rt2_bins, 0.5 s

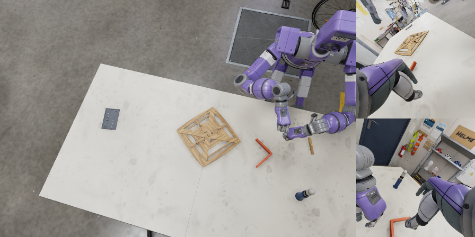R 561 -120 262, 24 9 -97, 91 33 26, 49, tips 15 3 124, 15 90 125, 6 44 74, -10 40 66. L 518 -30 78, 0 0 -100, -27 96 0, 11, tips 15 -28 125, 15 -66 126, 6 -43 74, -10 -40 66. Base. Camera 1229 -471 1689, -38 -13 -92, -25 97 -3

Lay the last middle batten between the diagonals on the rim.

0 128 128 128 128 128 128 126 128 128 128 128 128 128 128 128 128 128 128 128 128 128 128 128 128 128 225 128 128 128 128 128 128 128 128 128 128 128 128 127 183 128
